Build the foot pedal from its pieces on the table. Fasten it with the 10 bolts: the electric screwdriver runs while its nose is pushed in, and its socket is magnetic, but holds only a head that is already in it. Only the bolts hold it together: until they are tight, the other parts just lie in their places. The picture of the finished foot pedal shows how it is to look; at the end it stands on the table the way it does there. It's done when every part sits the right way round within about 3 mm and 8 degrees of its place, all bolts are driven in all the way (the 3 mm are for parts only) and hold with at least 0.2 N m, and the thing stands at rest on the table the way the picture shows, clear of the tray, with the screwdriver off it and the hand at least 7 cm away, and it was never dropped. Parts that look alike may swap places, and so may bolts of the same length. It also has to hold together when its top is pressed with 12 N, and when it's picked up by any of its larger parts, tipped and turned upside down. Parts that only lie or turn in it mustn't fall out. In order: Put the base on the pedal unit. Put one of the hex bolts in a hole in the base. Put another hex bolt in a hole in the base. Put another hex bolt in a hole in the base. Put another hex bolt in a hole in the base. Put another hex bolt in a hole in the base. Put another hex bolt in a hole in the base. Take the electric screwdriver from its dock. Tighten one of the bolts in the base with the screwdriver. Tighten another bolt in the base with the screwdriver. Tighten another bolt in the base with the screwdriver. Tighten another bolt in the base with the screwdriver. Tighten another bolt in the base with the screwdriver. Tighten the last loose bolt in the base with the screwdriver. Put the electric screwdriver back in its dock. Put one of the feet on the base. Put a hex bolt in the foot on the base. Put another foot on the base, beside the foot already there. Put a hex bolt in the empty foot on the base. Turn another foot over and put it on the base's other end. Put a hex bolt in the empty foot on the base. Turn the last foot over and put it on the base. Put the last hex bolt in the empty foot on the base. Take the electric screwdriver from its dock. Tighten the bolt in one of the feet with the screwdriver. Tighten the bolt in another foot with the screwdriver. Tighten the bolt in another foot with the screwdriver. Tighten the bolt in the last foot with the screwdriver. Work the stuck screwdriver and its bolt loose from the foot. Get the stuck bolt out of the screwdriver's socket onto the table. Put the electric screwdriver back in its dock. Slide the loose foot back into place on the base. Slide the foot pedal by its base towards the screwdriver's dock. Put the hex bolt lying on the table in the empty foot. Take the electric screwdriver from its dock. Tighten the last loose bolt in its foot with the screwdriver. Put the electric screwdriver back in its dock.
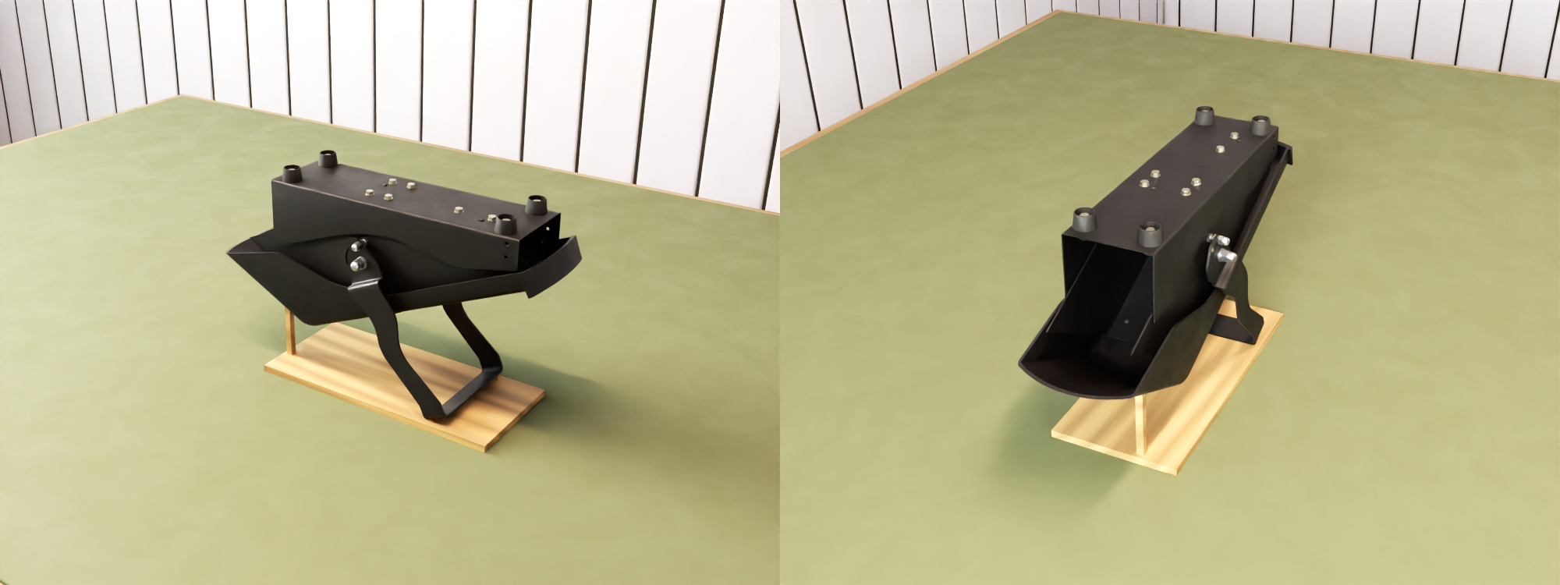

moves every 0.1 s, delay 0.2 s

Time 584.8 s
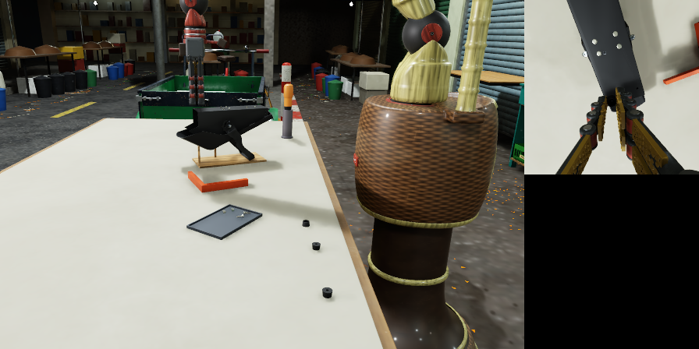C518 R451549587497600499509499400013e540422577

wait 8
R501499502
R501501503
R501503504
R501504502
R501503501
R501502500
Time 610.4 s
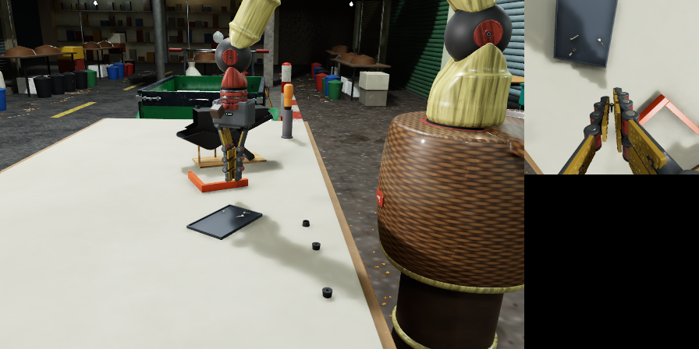C518 R484582504500600502410499543006e542425497

R500504538501528500500
R500507527501521500500
R501508515501512500500
R501507507501506500500
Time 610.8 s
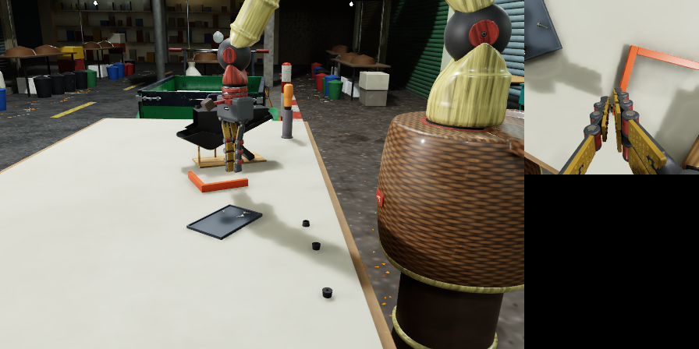C518 R484583520502600502437500578006e542426507

hold
hold
hold
hold
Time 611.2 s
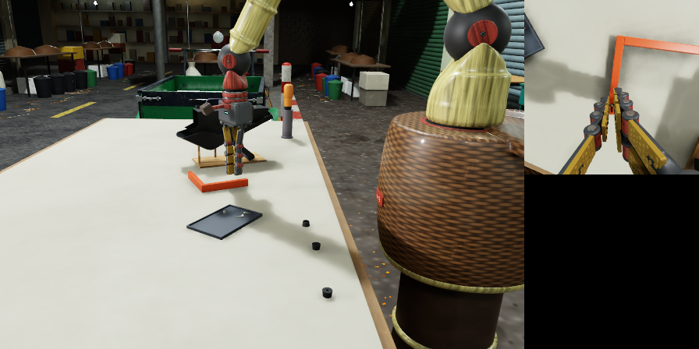C518 R483586523502600503444499583006e540429509

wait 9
R501501500
R501504499500498501500
R501508499500497501500
R501509499500497501500
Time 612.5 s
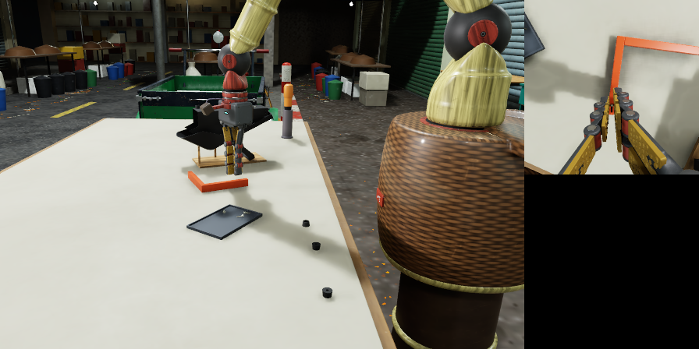C518 R483586523502600503444499583006e540429509

R502508500500497500500
R502505500
hold
R501499500
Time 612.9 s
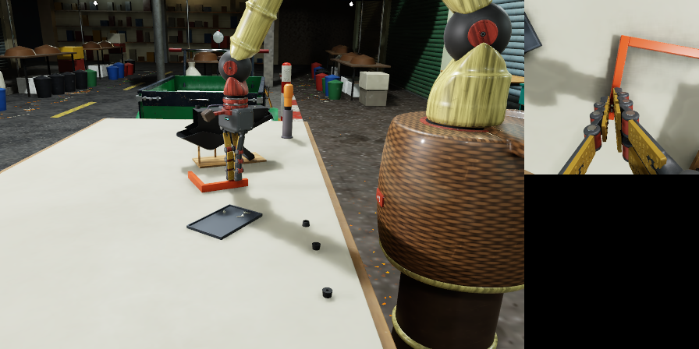C518 R484590523502600503440499580006e538431510

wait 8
R501499500500500500514
R501499500500500500505
hold
hold
hold
hold
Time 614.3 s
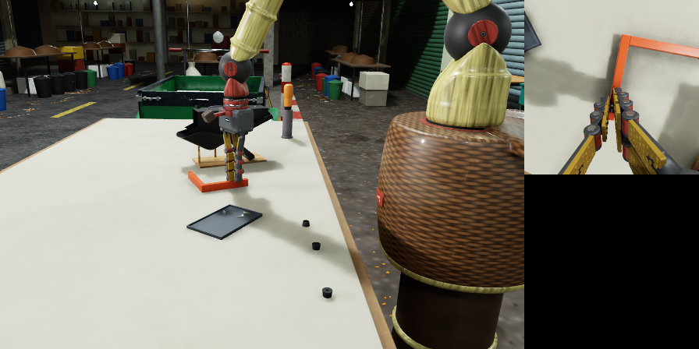C518 R484590523501600503440499580006e538431510

hold
hold
hold
hold
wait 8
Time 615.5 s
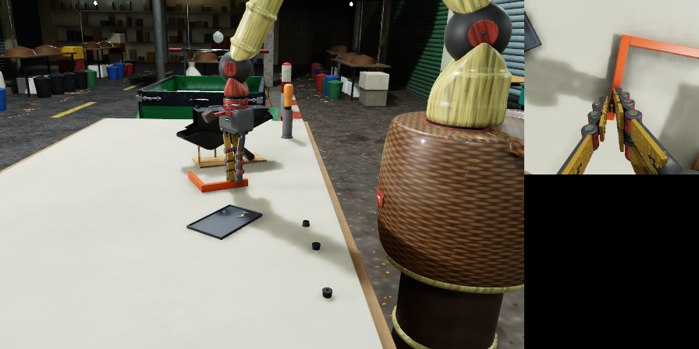C518 R484590523501600503440499580011e538431510

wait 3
R501499500
R501497500
R501494500500499500500
R501491500500494501500
R502489499500488501505
R503492499499478501500
R502494498498469501500
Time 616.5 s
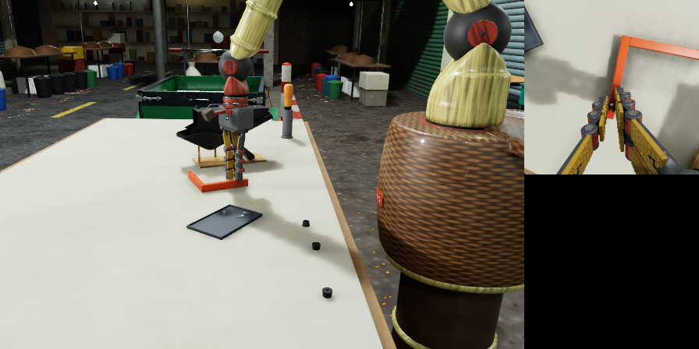C518 R484589523501600503437498578011e539430510

R502497499498462501500
R502498499498460501500
R503498500498459501497
R503498501497459500500
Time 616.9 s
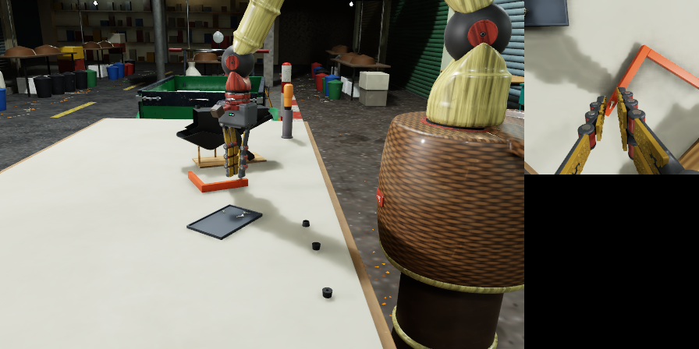C518 R485586523499600501413499549016e541428510

R503497501497458500500
R503498500497458500507
R503497500498458500500
R503498501498459499500
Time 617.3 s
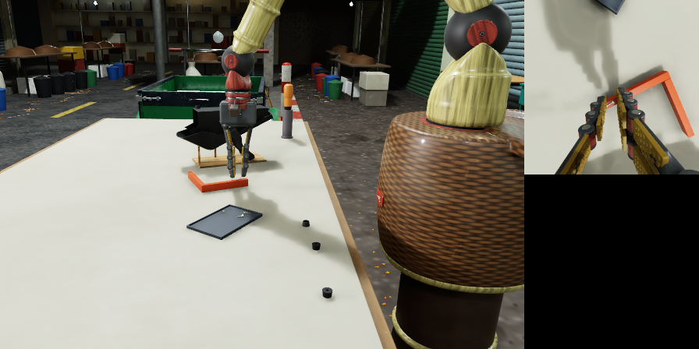C518 R486586524499600497400499494016e541429511

R502497501498459499500
R502498502498458498500
R502498502499458498500
R502498502499459498500
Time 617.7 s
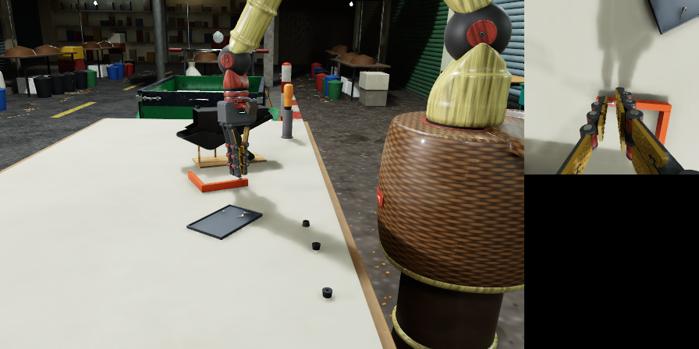C518 R487586525503600494420499441013e540430512

R502498501498459497500
R501498501498459494500
R499499501499459488500
R497499501500460482500
